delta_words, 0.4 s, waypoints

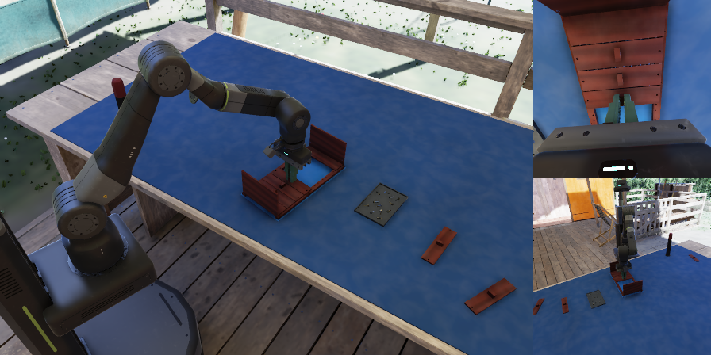R 60 927 995, 0 100 -1, -71 0 70, 7. Base. Camera 958, -1 68 73, 100 2 0

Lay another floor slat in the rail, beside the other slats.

R left 1 down 2 open 19 B500500500
